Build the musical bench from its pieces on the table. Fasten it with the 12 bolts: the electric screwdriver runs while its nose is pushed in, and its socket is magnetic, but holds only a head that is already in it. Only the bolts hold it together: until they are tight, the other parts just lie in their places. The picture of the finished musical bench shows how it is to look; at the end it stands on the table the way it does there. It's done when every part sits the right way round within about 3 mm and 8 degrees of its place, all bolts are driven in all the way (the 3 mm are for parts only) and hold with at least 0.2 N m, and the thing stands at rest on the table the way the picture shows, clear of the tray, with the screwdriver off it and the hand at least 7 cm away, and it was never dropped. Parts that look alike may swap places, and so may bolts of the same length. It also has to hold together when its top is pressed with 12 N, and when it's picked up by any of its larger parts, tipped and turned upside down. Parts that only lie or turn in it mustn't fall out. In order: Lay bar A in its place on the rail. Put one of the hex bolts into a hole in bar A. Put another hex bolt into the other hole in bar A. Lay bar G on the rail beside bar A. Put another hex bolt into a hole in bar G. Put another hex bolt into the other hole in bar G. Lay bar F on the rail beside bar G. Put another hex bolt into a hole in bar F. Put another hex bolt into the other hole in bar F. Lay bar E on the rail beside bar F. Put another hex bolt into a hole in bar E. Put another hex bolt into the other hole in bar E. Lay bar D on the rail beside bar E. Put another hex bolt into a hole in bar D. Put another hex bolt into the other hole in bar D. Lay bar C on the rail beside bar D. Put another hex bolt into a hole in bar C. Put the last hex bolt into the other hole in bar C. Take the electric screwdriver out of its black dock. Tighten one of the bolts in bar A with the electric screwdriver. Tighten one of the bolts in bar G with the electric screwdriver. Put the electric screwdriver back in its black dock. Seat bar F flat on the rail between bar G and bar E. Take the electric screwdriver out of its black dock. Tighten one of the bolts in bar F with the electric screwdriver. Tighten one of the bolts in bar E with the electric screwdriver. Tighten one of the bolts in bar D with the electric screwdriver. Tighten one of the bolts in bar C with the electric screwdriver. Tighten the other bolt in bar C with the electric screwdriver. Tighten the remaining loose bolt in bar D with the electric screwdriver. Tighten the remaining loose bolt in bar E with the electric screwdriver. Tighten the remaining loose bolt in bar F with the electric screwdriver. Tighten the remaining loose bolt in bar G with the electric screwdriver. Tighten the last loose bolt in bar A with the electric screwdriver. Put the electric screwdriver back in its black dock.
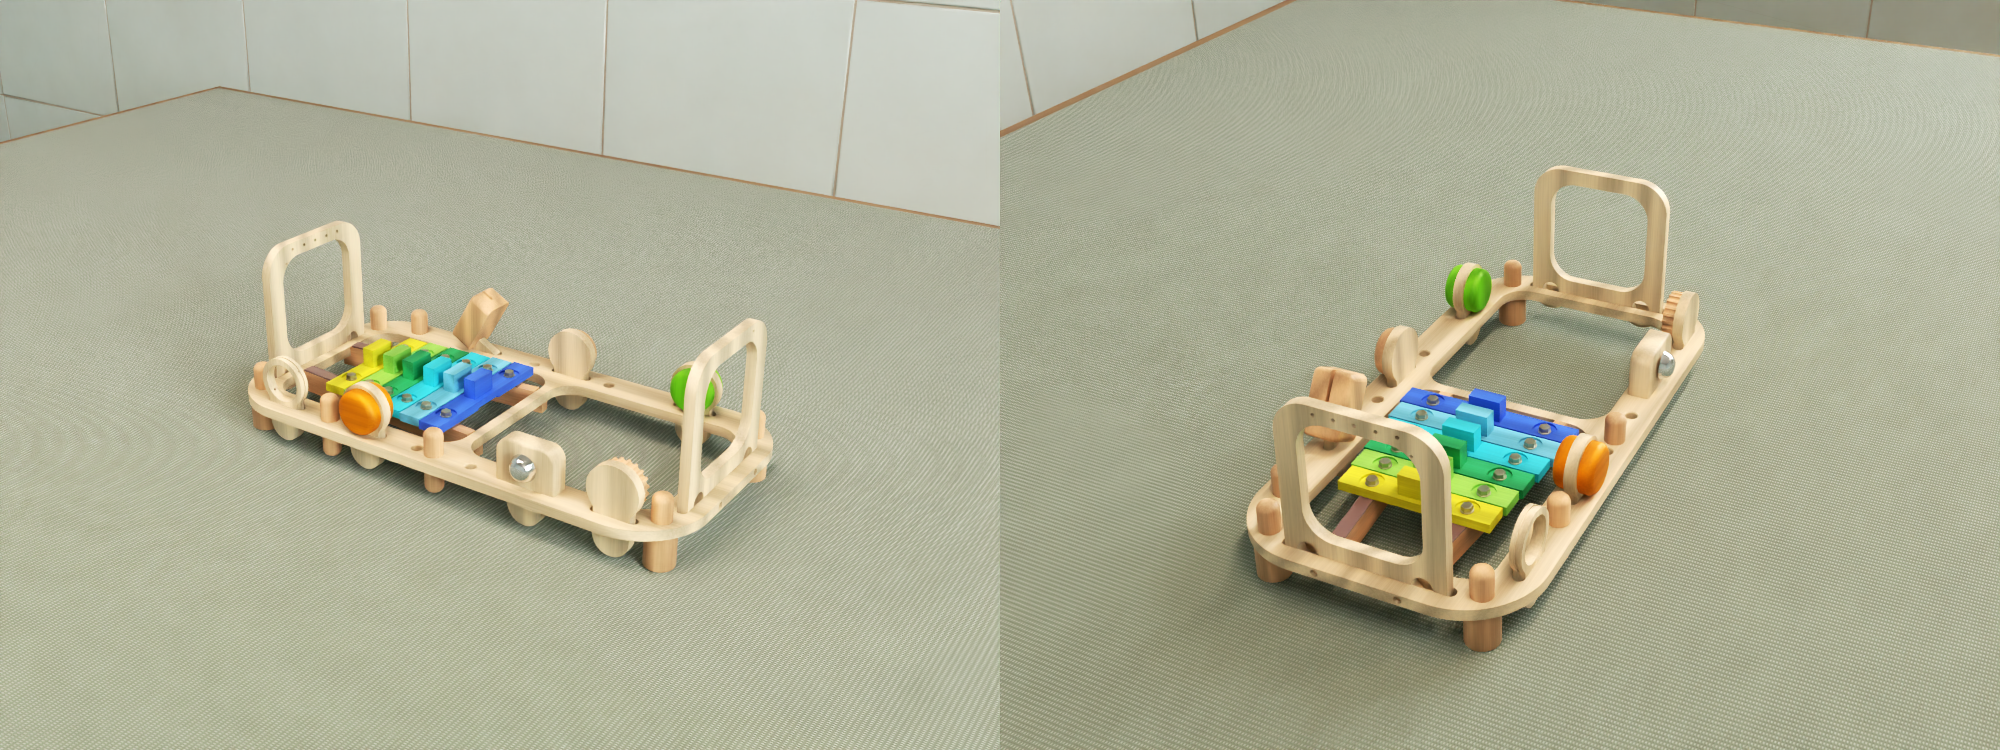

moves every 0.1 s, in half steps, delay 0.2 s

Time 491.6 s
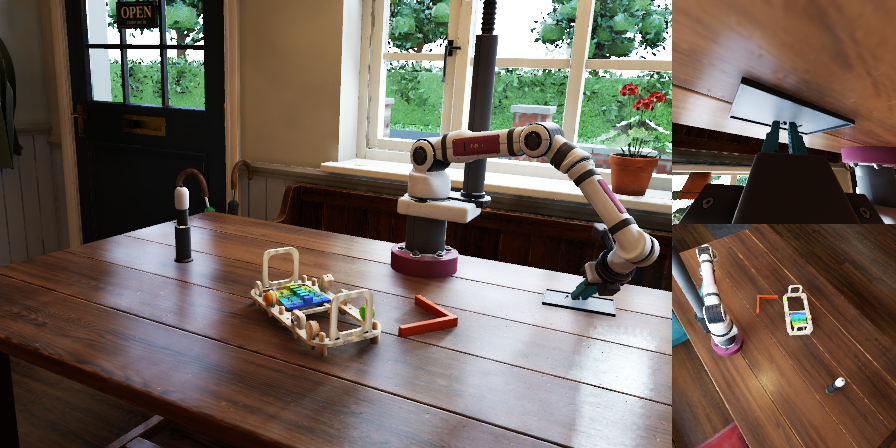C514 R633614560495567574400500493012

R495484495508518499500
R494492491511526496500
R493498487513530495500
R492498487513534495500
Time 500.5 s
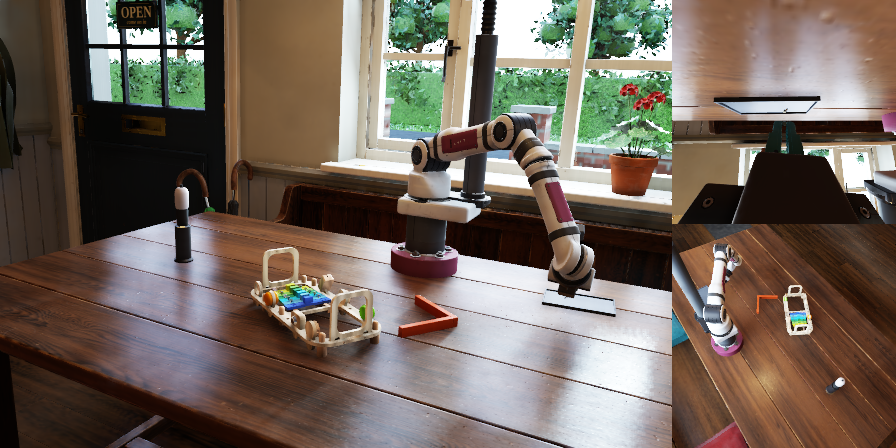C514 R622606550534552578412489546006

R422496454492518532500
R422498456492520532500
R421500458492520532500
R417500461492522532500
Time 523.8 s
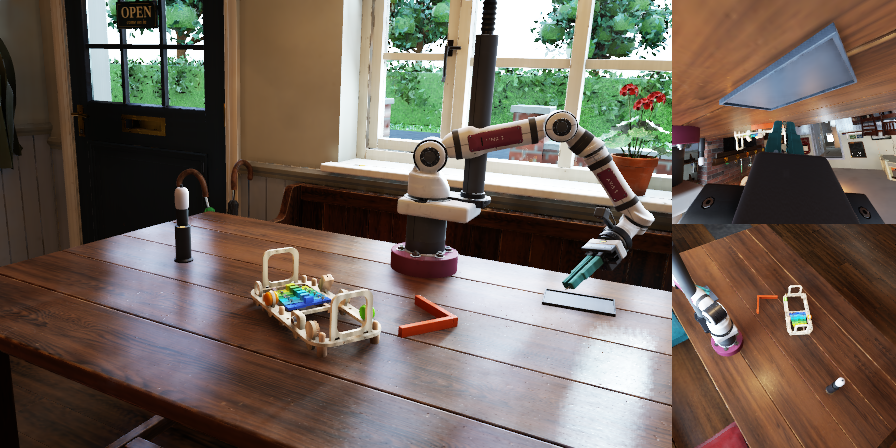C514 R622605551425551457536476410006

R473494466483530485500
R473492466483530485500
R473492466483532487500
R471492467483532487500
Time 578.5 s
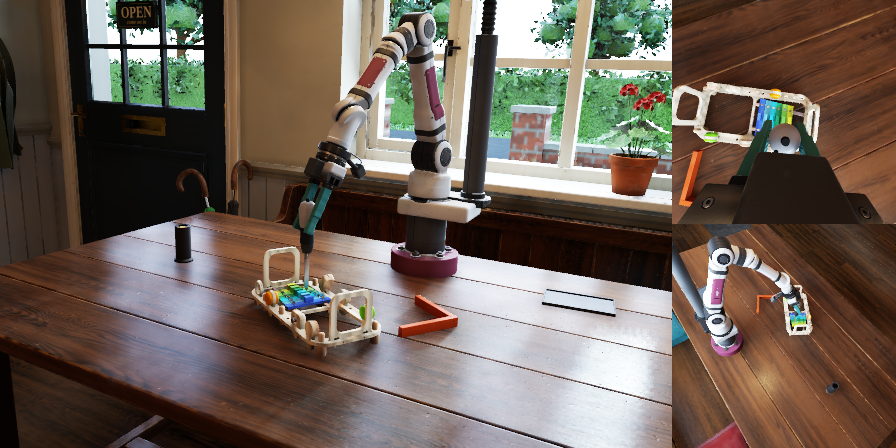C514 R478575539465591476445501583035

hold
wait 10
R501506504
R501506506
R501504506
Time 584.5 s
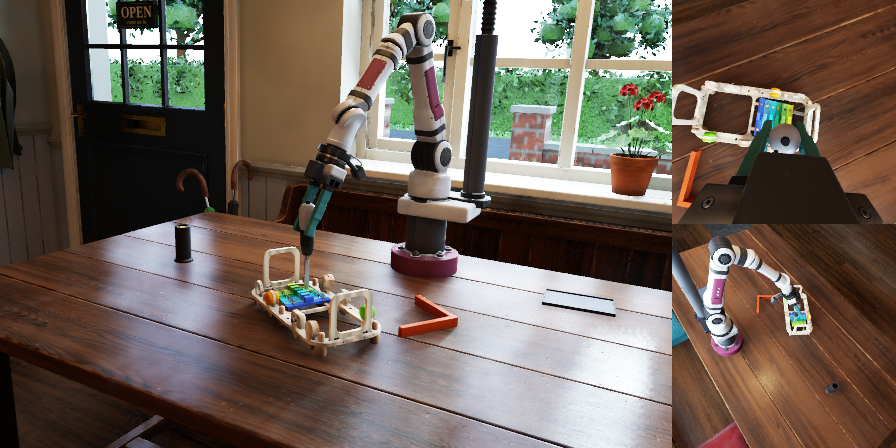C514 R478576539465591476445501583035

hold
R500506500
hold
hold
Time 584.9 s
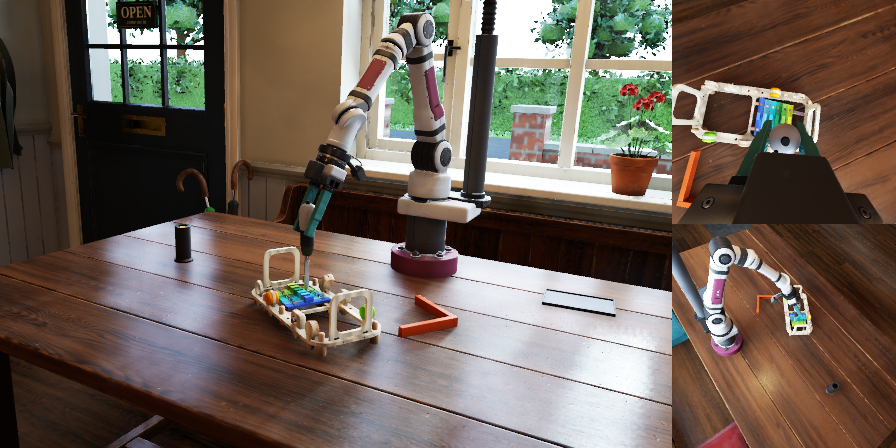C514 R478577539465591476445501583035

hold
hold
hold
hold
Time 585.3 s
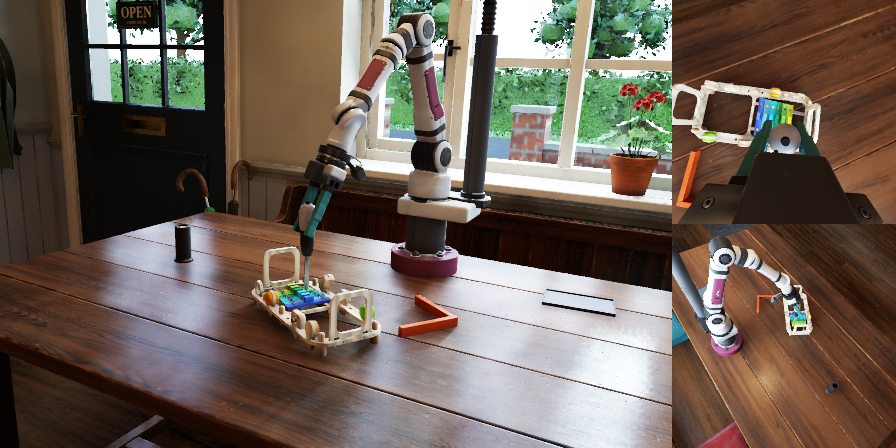C514 R478577539465591476445501583035

hold
hold
hold
R500506500
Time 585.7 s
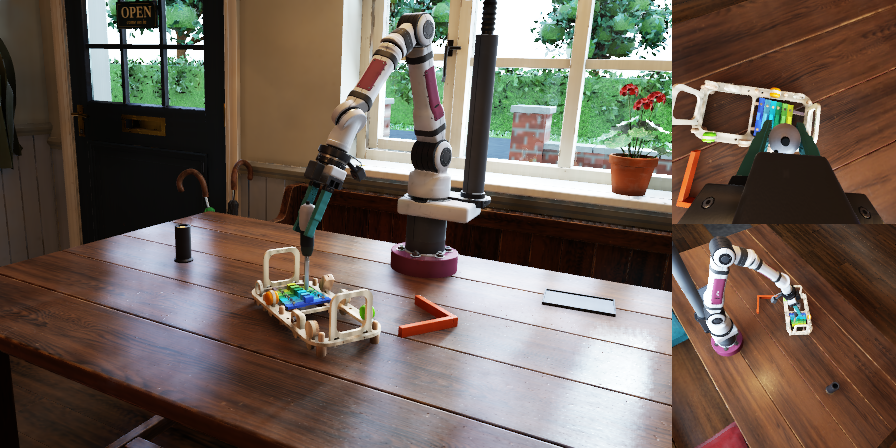C514 R478577539465591476445501583035

hold
R500506500
hold
R500506500
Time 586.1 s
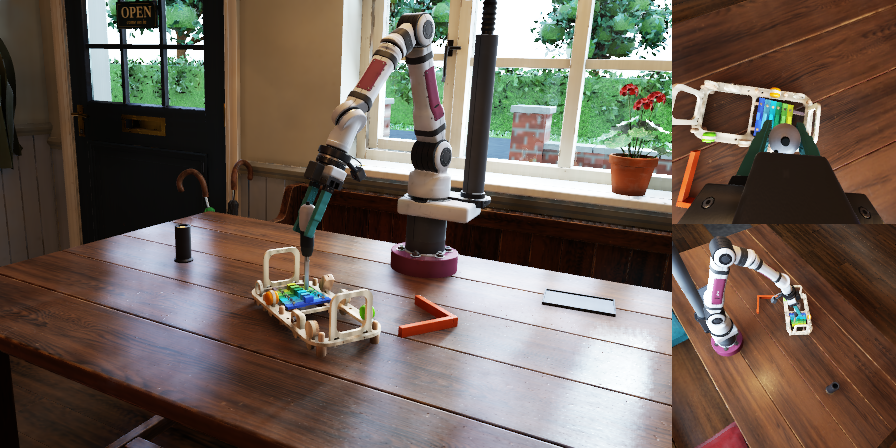C514 R478577539465591476445501583035

hold
R500508500
hold
hold
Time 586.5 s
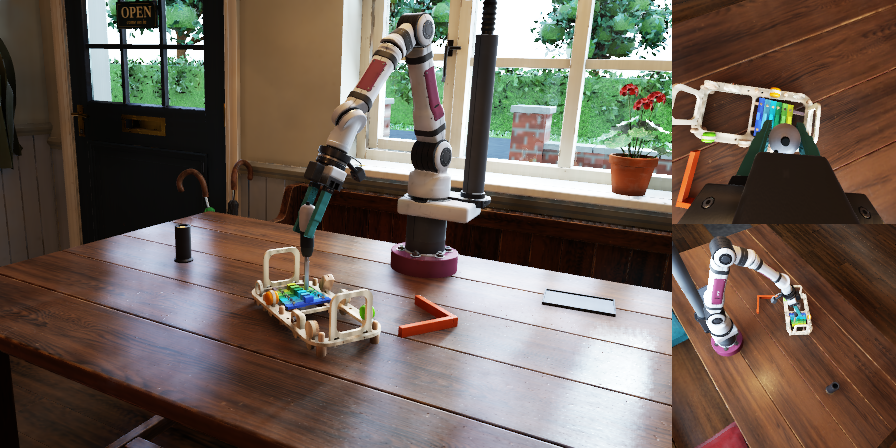C514 R478577539465591476445501583035

hold
R500506500
hold
hold
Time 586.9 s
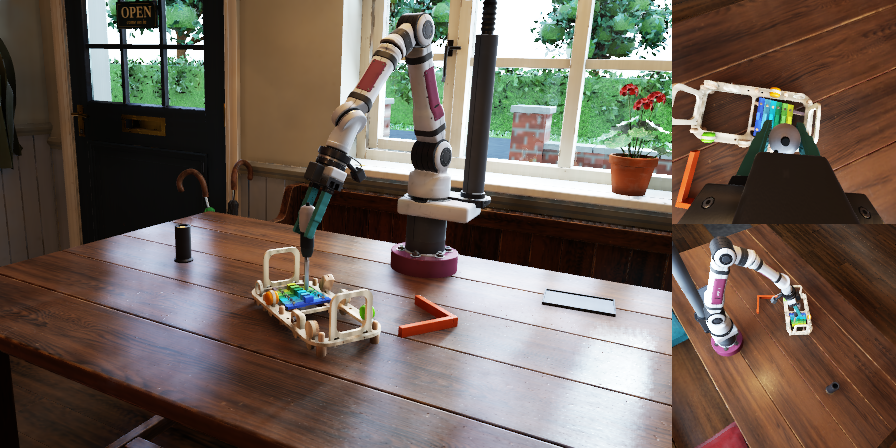C514 R478578539465591476445501583035

R500506500
hold
hold
hold
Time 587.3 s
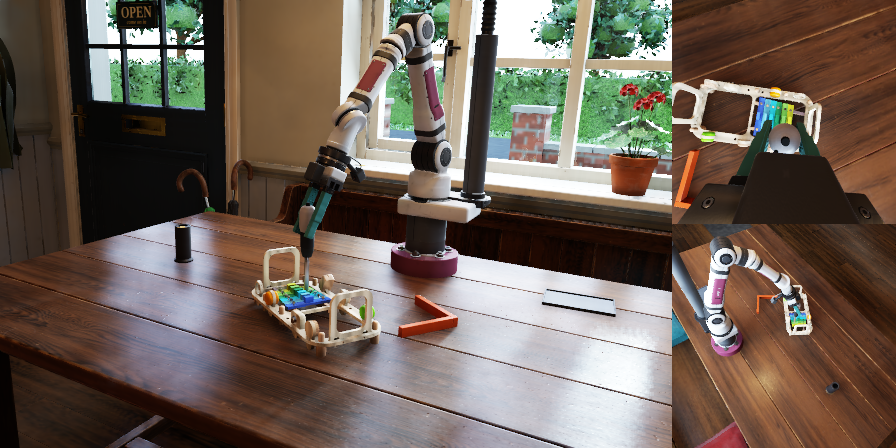C514 R478578539465591476444500583035

hold
hold
hold
hold
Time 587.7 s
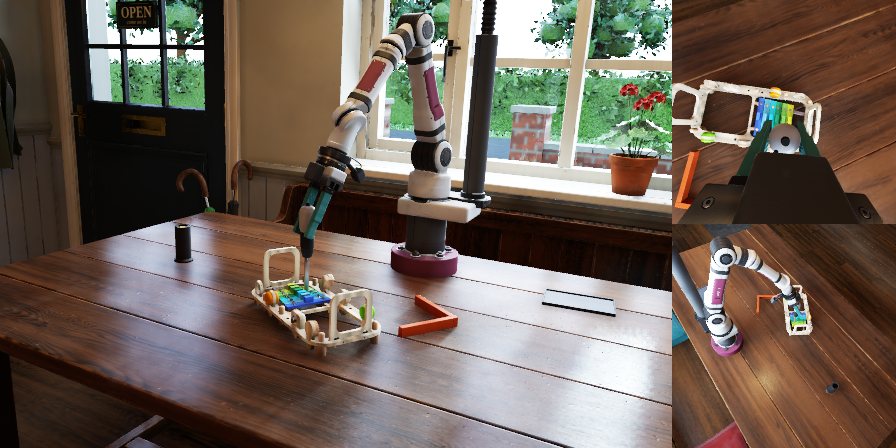C514 R478578539465591476445501583035

hold
hold
hold
hold
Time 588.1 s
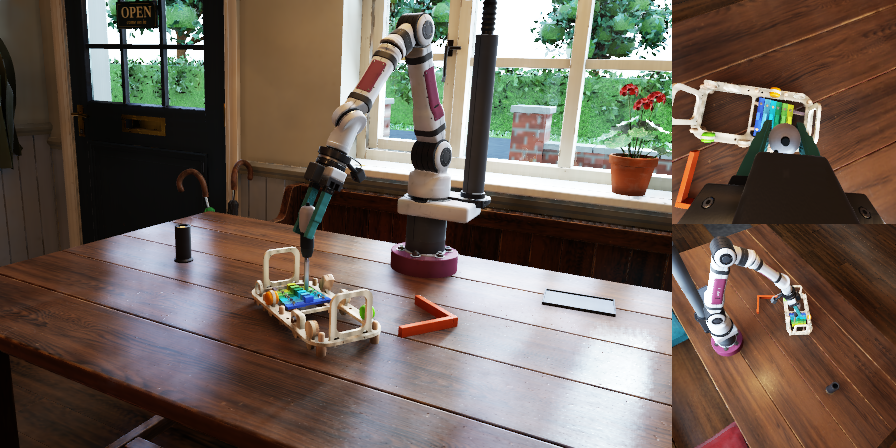C514 R478578539465591476445501583035

hold
hold
R500504500
R500500500
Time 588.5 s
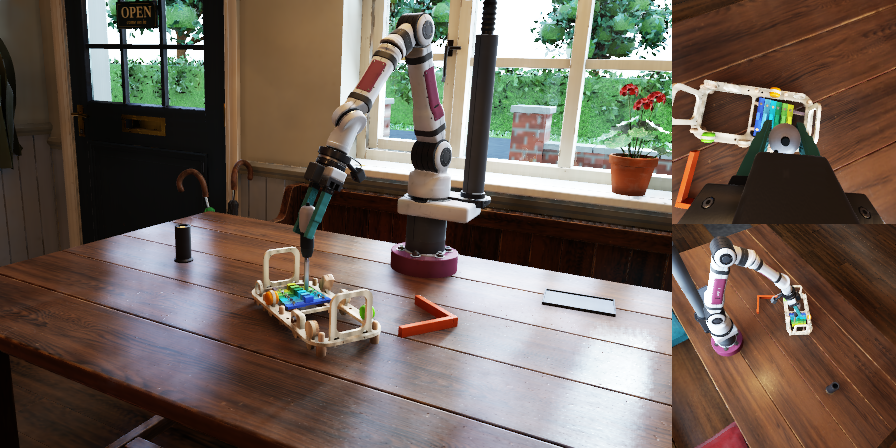C514 R478578539465591476445501583035

R500498500
R502500498500500500500
R503502493504500501500
R506502489507500505500
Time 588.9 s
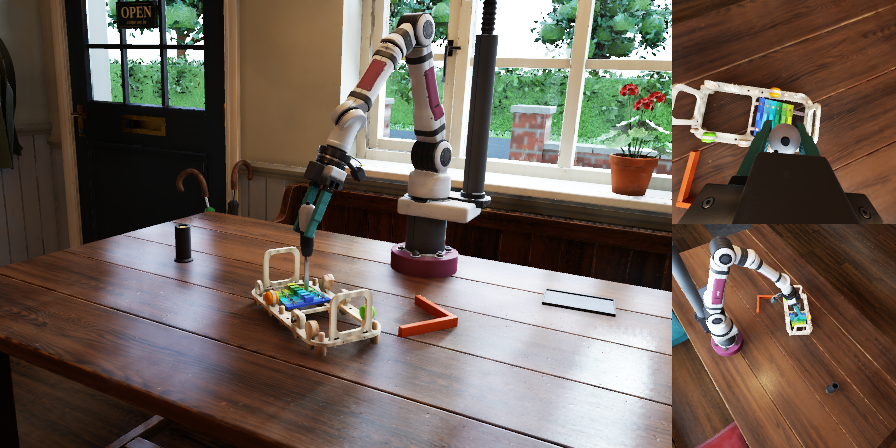C514 R478577539465591476445501583035

R507502484509500506500
R509502482511500506500
R510502480512500508500
R512504477512498508500
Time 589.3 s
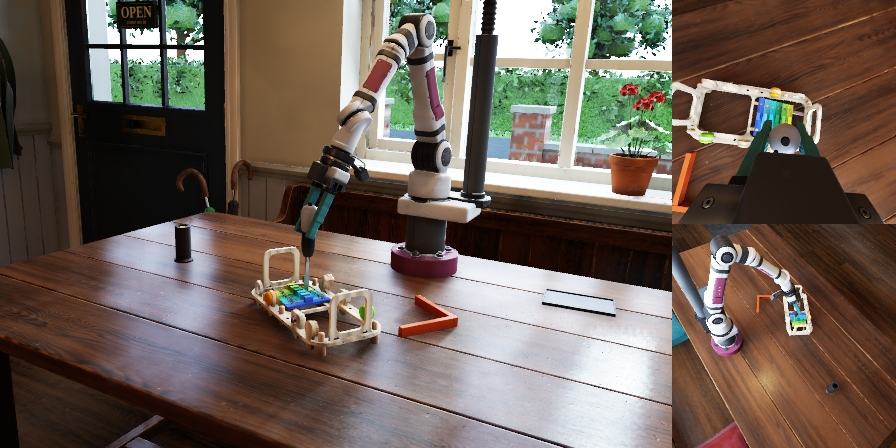C514 R479577537461591484445492583035

R514504475514498508500
R514506475514498510500
R514506475514500510500
R512506477514500510500
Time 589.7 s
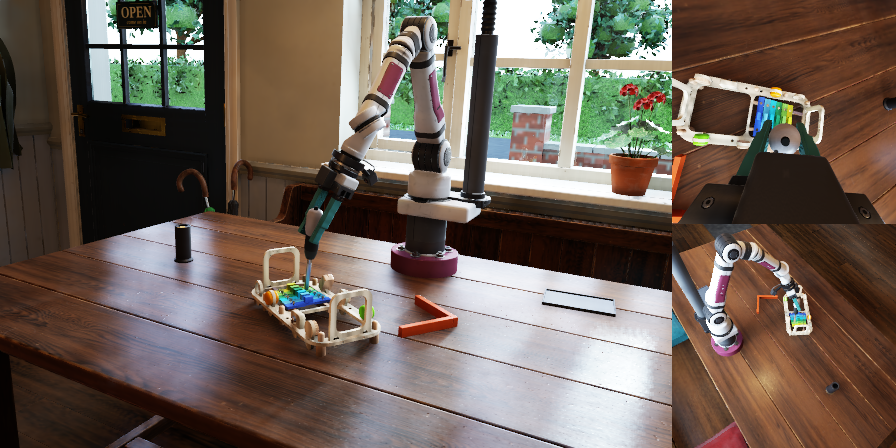C514 R482578533454589496446476581035

R510506480512498508500
R509506482509498506500
R508506486509500506500
R506504489507500505500
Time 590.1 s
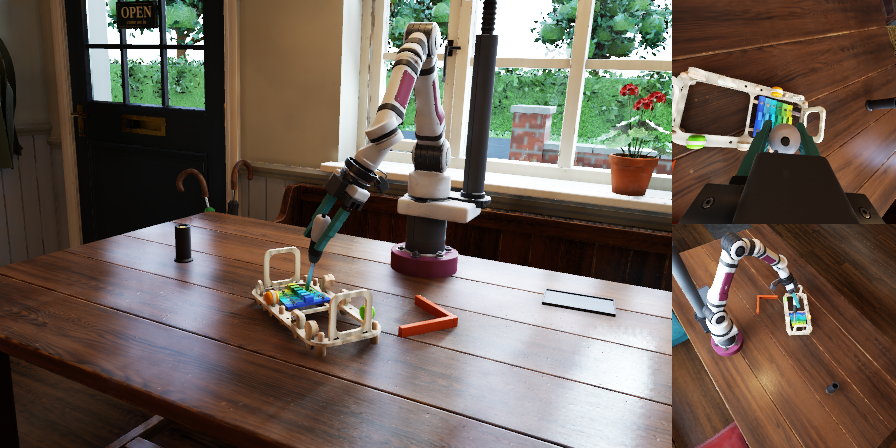C514 R484579529447585507448462577035

R503498495
R498482502493498495500
R492472510484498491500
R489476516479498486500
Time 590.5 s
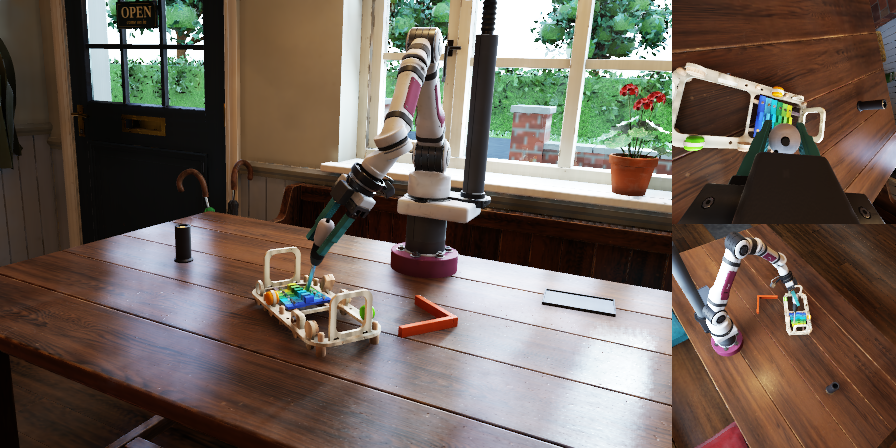C514 R485579527445583510449457575035

R485482519475500484500
R484486521472500483500
R486490521472500483500
R487494519475500484500
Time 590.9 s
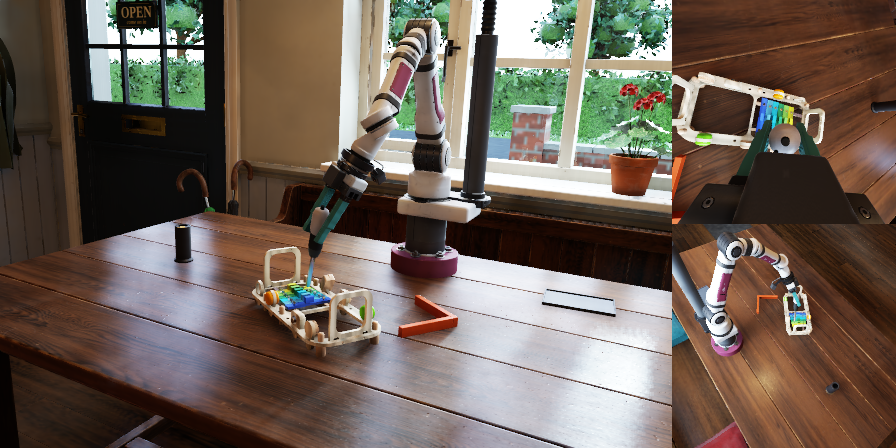C514 R483575530454589495445477580035

R486496515479500488500
R490498512486500490500
R493498507491500496500
R496498503
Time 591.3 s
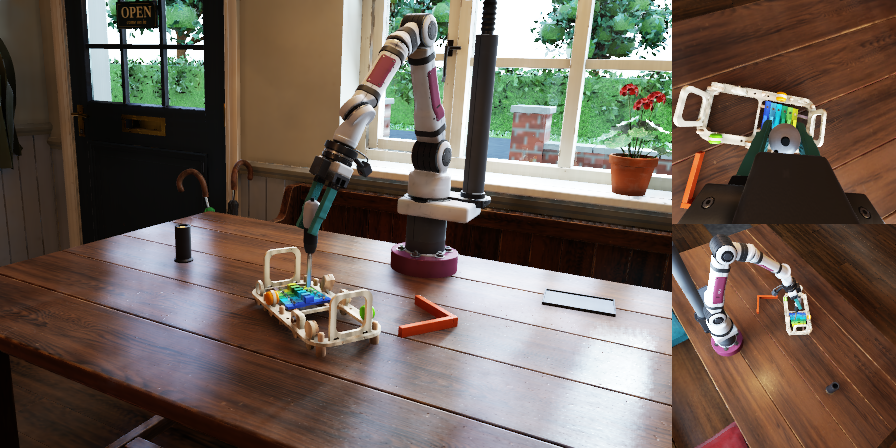C514 R480574533463591480444496582035

hold
hold
hold
hold
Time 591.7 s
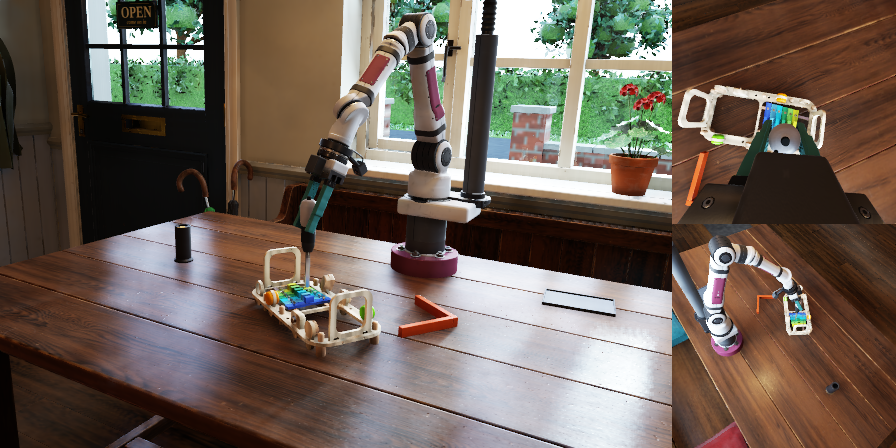C514 R479573534465591476443500582035

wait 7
R502500502502498498500
R505502503
R505502503502498500500
R505502503
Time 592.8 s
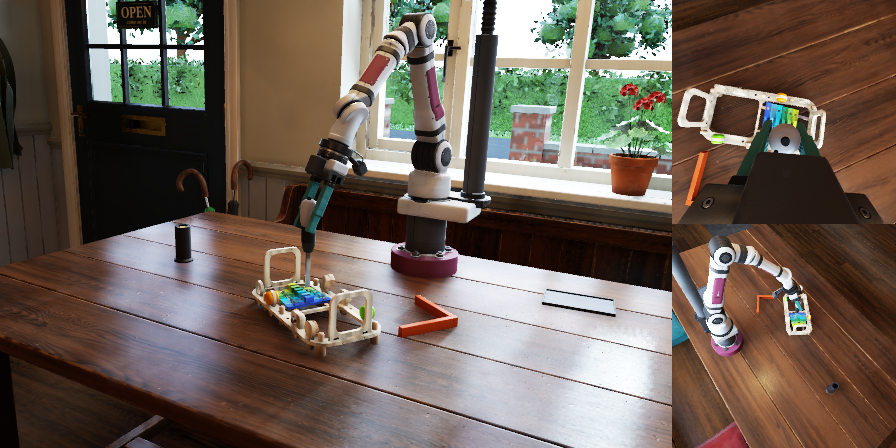C514 R479574535466591477443500582035

R507502503
R507500503
R504500501
R504502499
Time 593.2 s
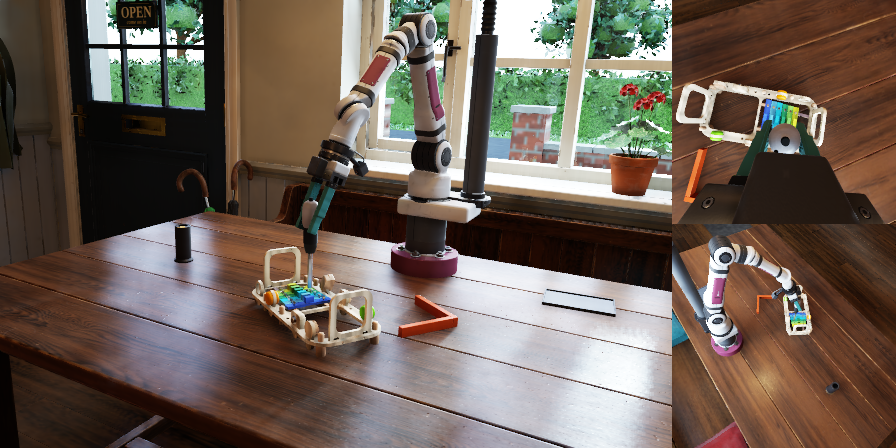C514 R480574535466591477442499582035

R504504499
R502504500
R500504500
R500504502
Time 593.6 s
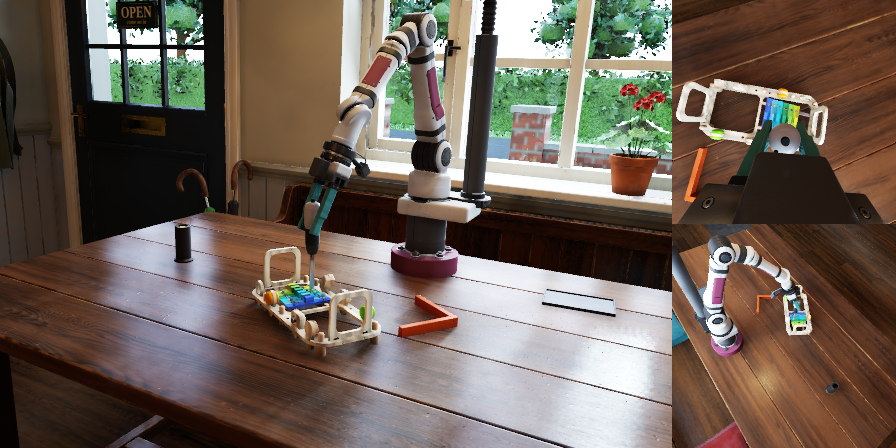C514 R481575535466591477442499582035

R500506502
R502506500
R502508500
hold
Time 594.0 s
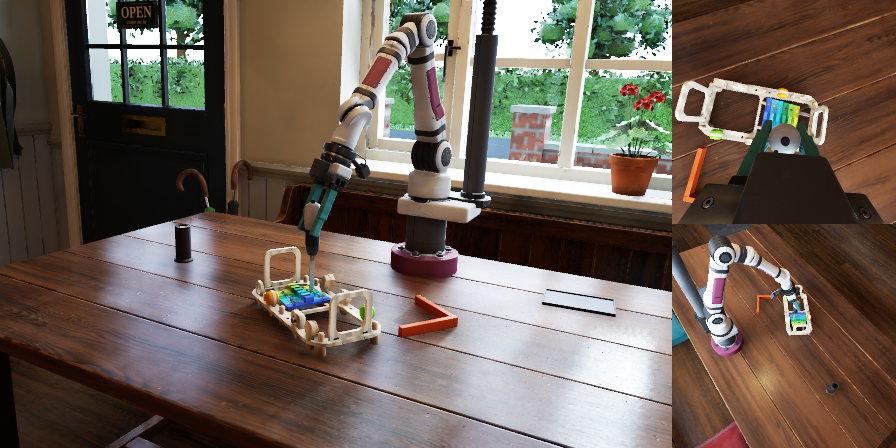C514 R481575535466591477442499582035

hold
R502506500
hold
hold
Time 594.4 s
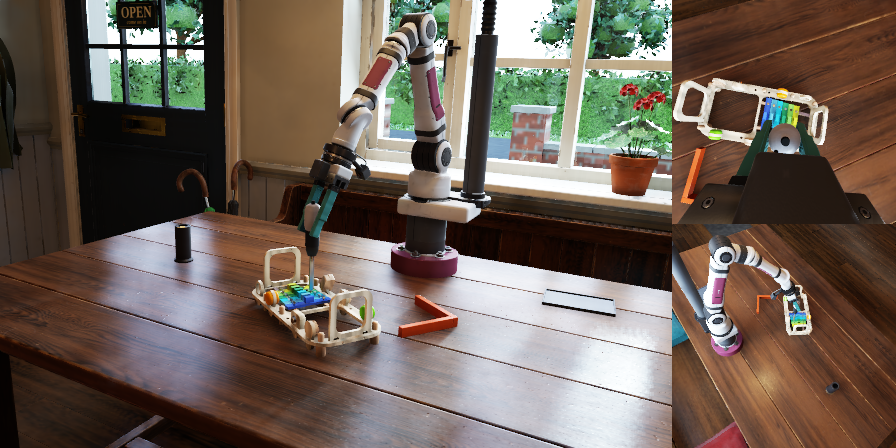C514 R481576535465591477442498582035

hold
hold
hold
hold
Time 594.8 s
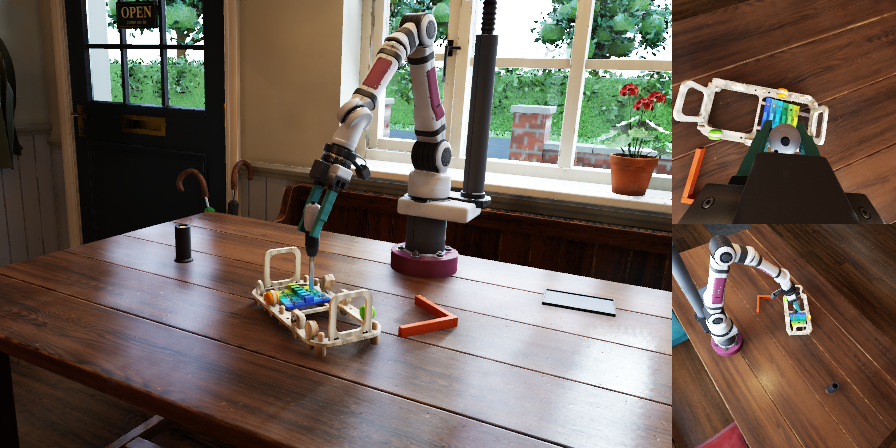C514 R481576535465591477442498582035

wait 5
R500506498
hold
R499504496
hold
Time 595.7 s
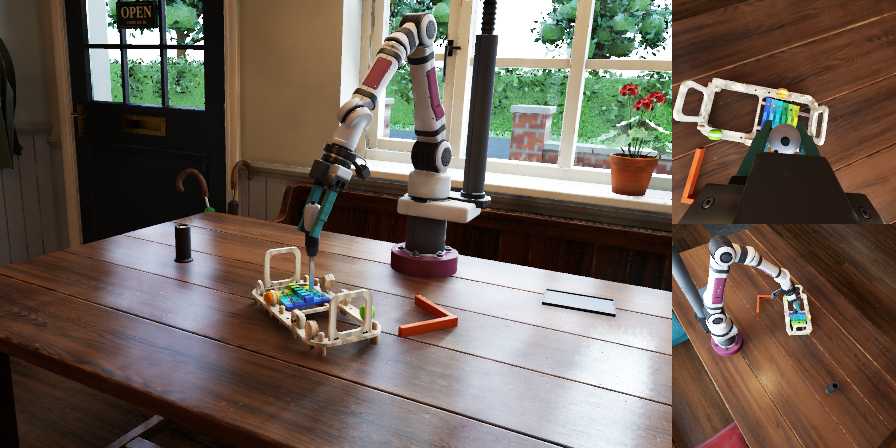C514 R481576535465591478442498582035

hold
hold
R502506500
hold
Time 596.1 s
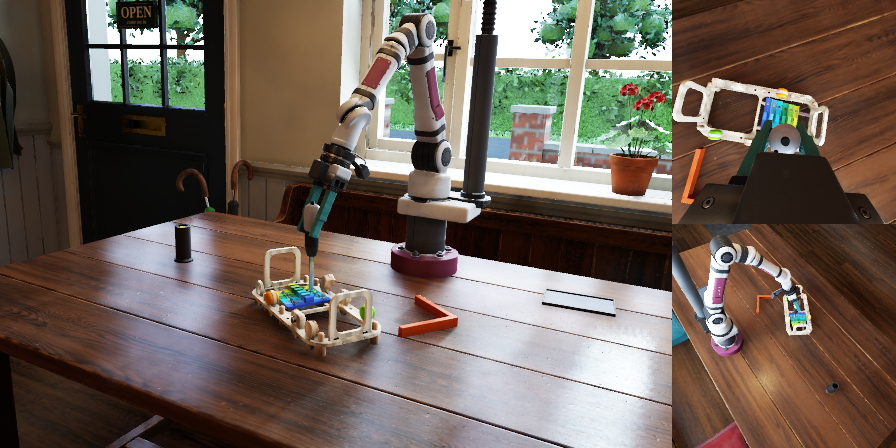C514 R481576535466591478442498582035

R502504500
hold
hold
hold
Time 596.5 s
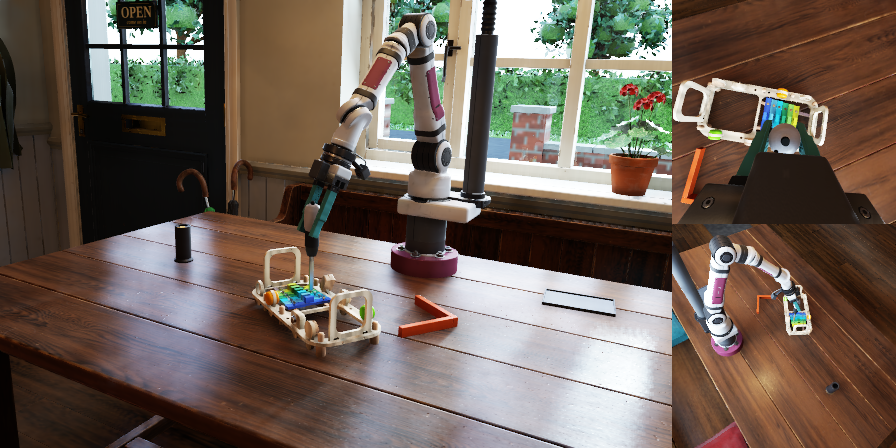C514 R481576535465591478442498582035

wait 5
R500502500
R500500500
hold
R502502498
hold
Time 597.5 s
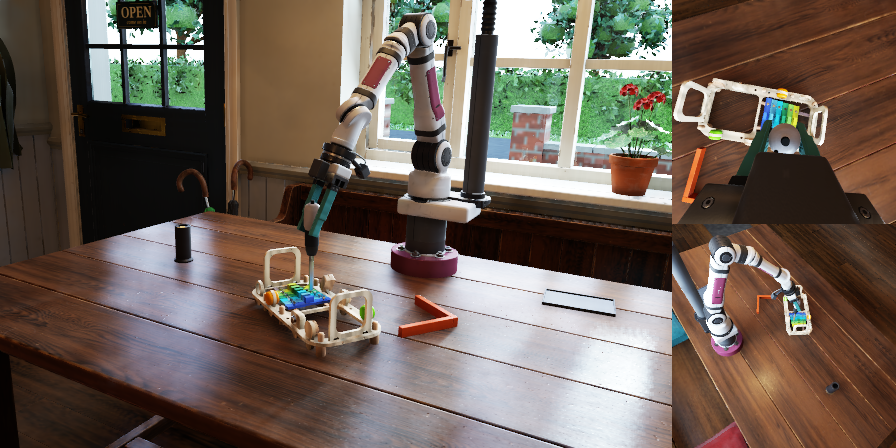C514 R481575535466591477442498582035

hold
hold
hold
R500506500
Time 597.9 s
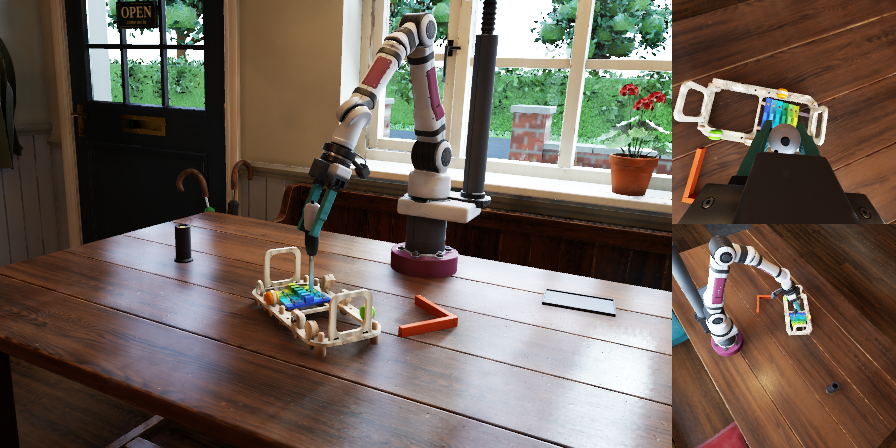C514 R481575535466591478442498582035

hold
R502506500
R502506498
hold
hold
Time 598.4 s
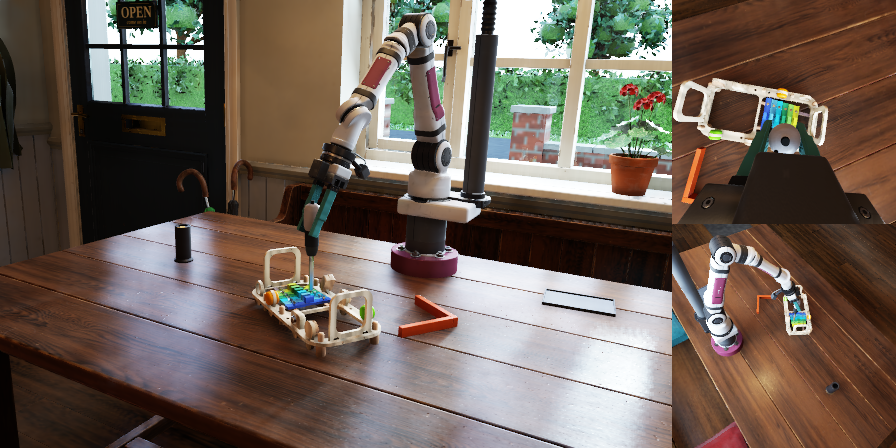C514 R481576535465591478442498582035

hold
hold
hold
hold
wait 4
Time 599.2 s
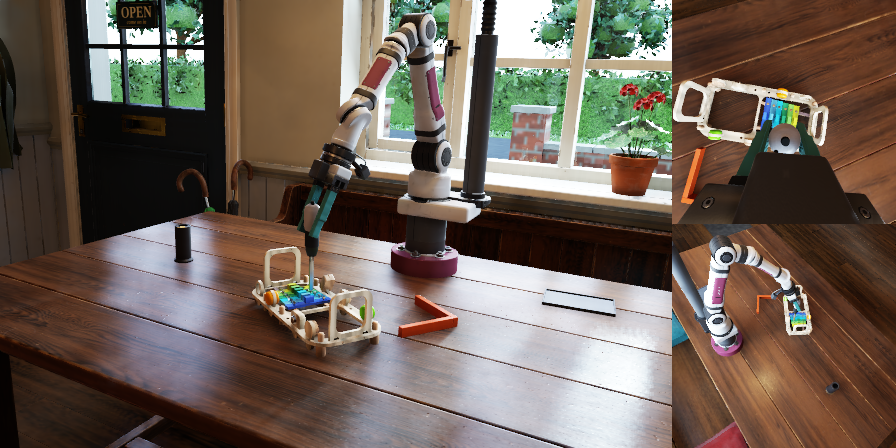C514 R481576535466591478442498582035

hold
hold
R501504496
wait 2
R502506500
R500506502
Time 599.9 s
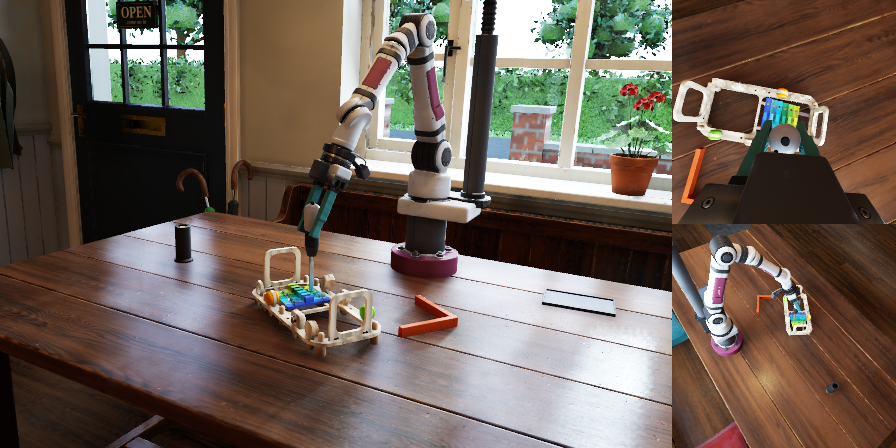C514 R481576535466591478442498582035

hold
hold
hold
hold
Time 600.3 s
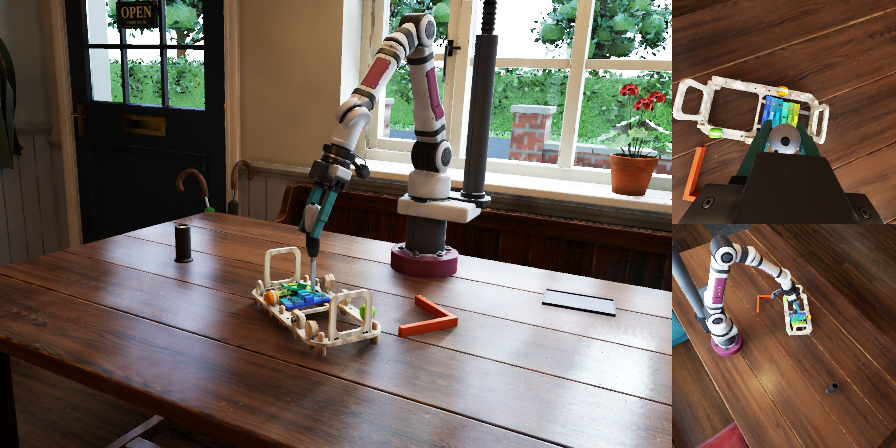C514 R482576535467592479442499582035

hold
hold
hold
hold
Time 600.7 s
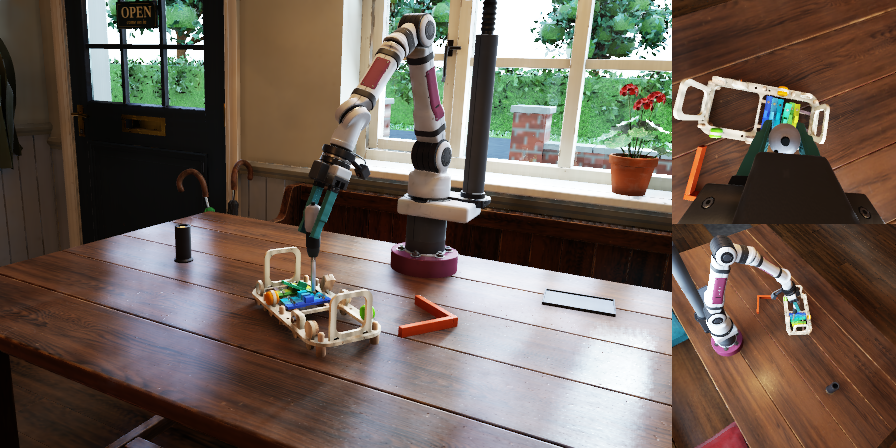C514 R481576535467592478442499582035

hold
R496500499
R495496497
R495496497
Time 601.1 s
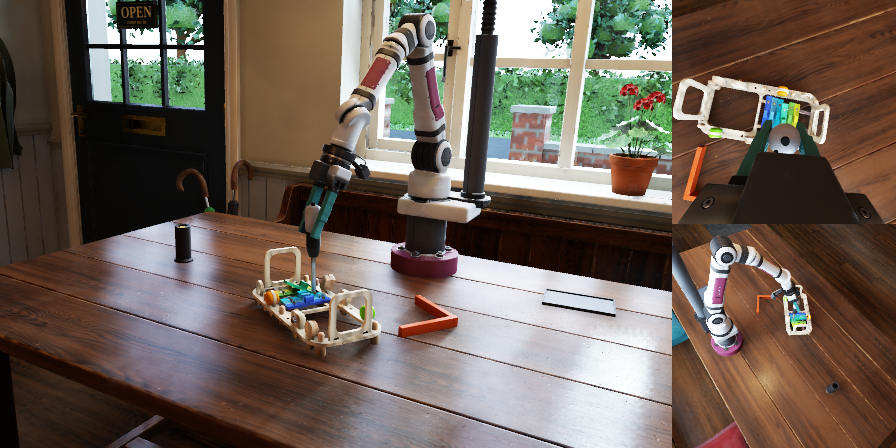C514 R481576535467592478442499582035

R493498497
R491498496
hold
R496500499
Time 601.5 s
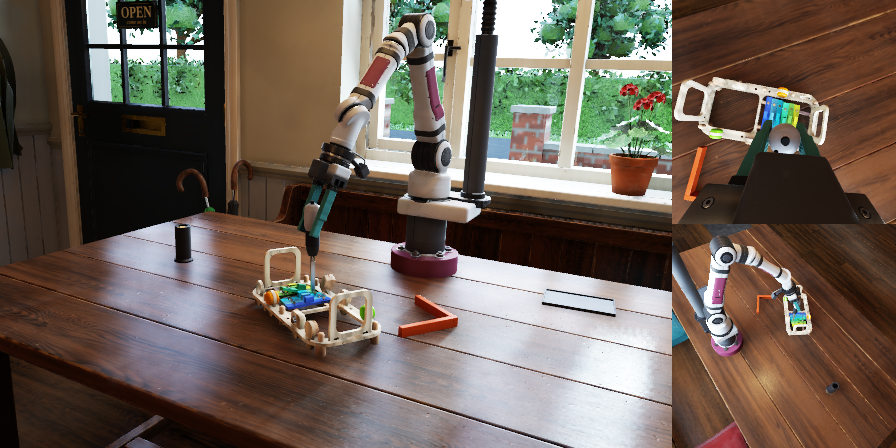C514 R481576535467592478442499582035

R502502502
R505504503
hold
R500506500
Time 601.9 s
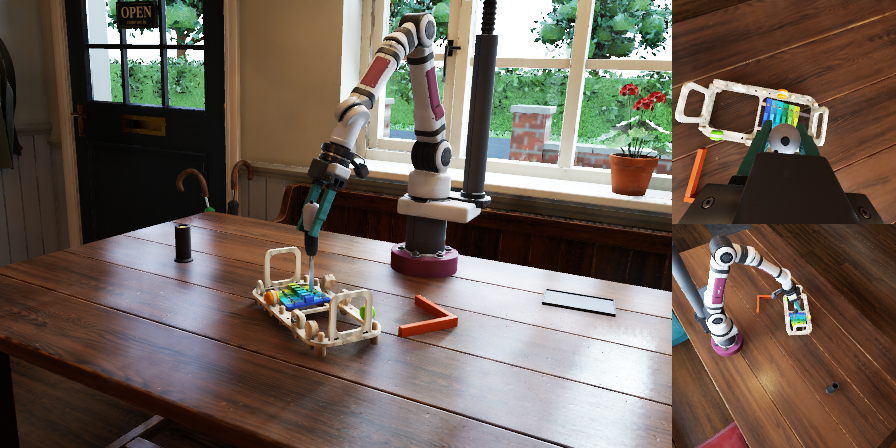C514 R481575535466591477442499582035

hold
R498504498
hold
hold
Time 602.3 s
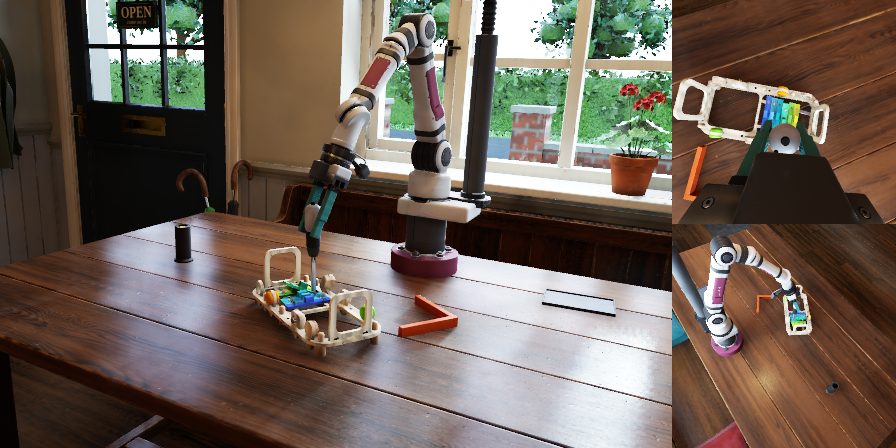C514 R481576535467592478442499582035

hold
hold
hold
hold
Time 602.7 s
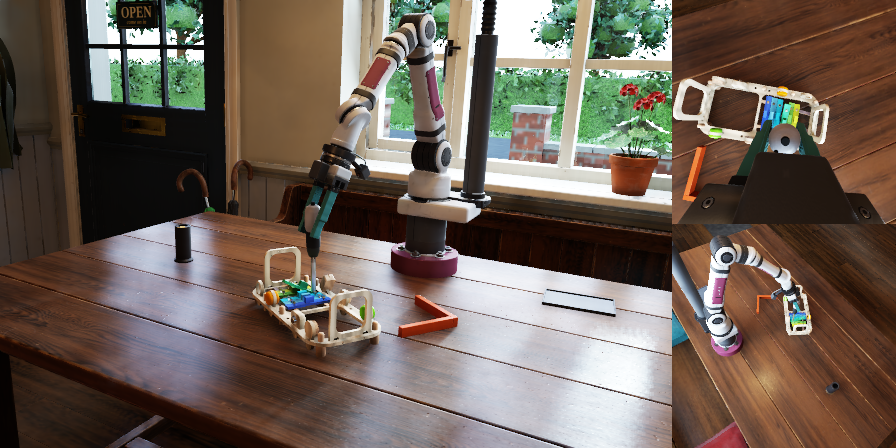C514 R481576535467592478442498582035

hold
hold
hold
hold
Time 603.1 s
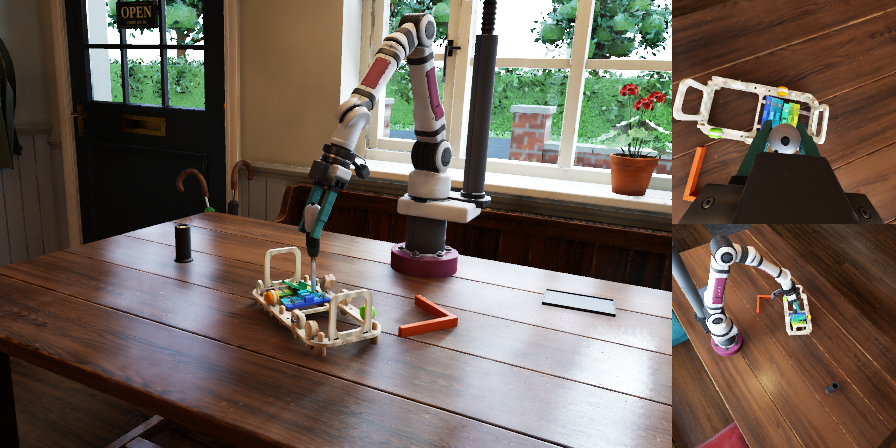C514 R481576535467592478442499582034

R500498498
R500498500498500500500
R500500500500500498500
R498500498501500496500
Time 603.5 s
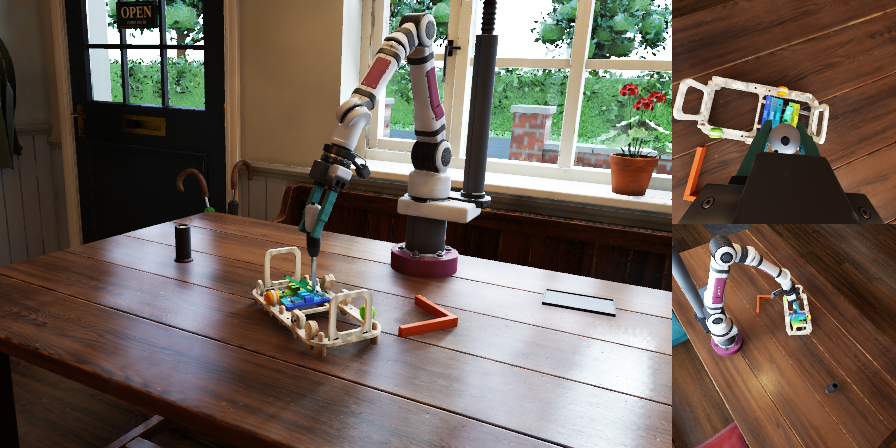C514 R481576535467592478442499582035

R500498498
R500496498
R500496500500500498500
R500496500
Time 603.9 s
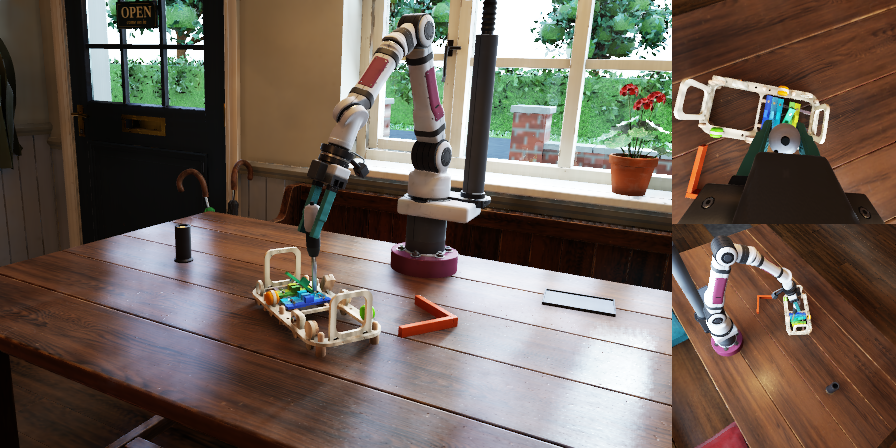C514 R481576535469593479442499582035

R500496500
R500494500502500500500
R500494500
R500494500502502498500
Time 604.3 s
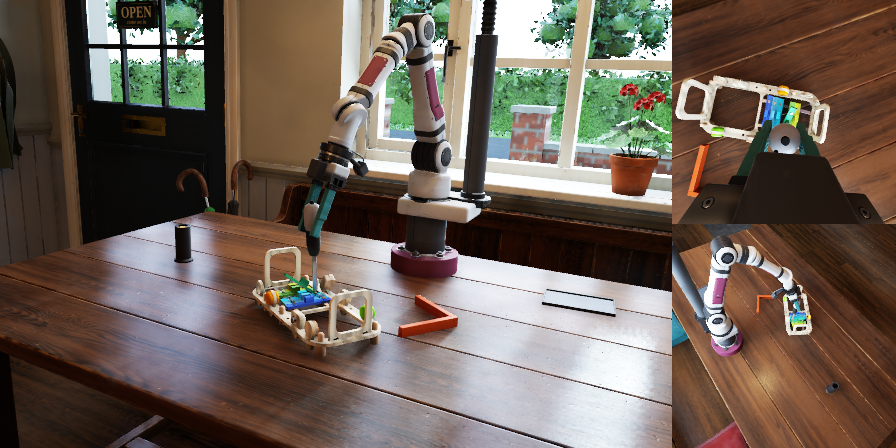C514 R481575535470593479442499582035

R500494500
R500494500
hold
hold
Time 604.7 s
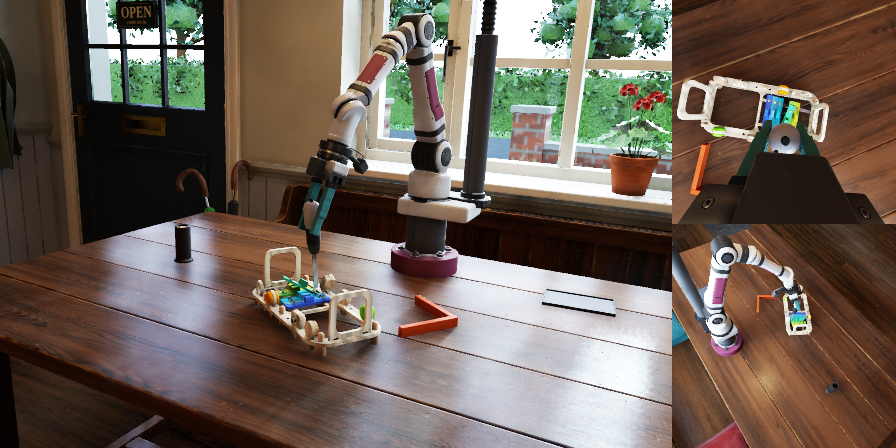C514 R481574535471594480443500582035

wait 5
R496496499498500500500
R489494498496500499500
R491494498
R496496499
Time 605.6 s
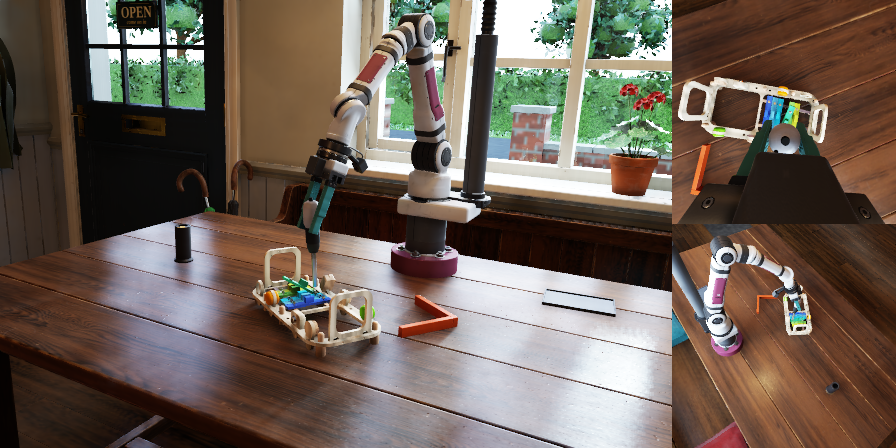C514 R481574535471593479443500582035

hold
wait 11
R502502502498498502500
R505504503497498505500
R505506503
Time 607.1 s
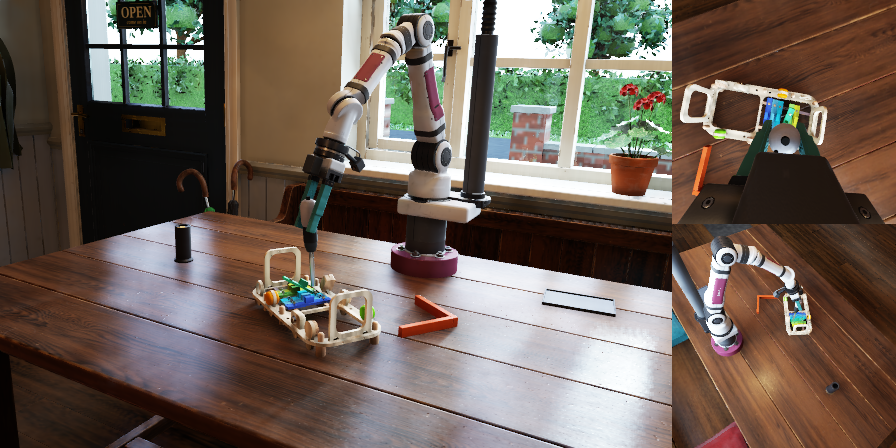C514 R480574535471593478443501582035

R502506502
R500506500
hold
R500502500
